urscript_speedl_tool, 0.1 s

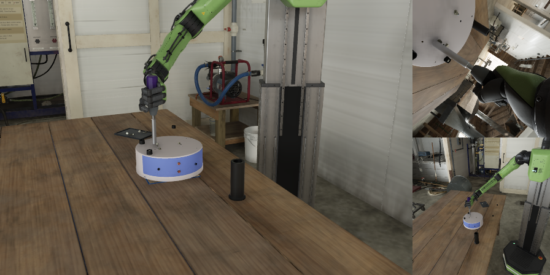R -202 266 1154, -59 14 -79, 81 15 -57, 0, tips 36 65 103, 20 37 69, 5 37 68, -9 33 64. Base. Camera 508, 0 31 95, 100 1 0

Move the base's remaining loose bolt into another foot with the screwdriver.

speedl(in_tool([-0.007, 0.010, -0.008, 0.00, 0.00, 0.00]), a=5)
rq_move(255)
set_thumb([0.000, 0.000, 0.000])
set_index([0.000, 0.000, 0.000])
set_middle([0.000, 0.000, 0.000])
set_ring([0.000, 0.000, 0.000])
set_base([0.000, 0.000, 0.00])
